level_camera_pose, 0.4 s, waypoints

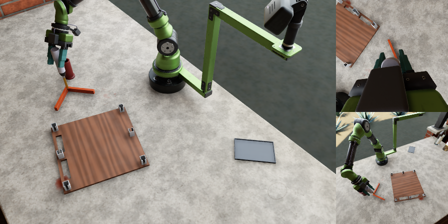R -452 795 995, -22 82 -53, -93 -1 38, 39. Camera 970, 0 74 68, 100 0 0
R387699499478582447407499538039

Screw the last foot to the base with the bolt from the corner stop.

R387699499478582448407499538029
